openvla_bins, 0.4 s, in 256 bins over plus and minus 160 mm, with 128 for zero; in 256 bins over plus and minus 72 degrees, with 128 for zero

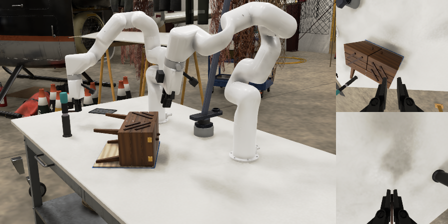R -490 -28 2060, 7 98 19, -19 20 -96, 5. L -5 -47 1442, -18 83 53, 26 56 -79, 20. Camera 635, -2 -96 -27

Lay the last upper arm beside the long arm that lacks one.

176 119 73 116 116 119 1 78 114 178 153 109 130 56
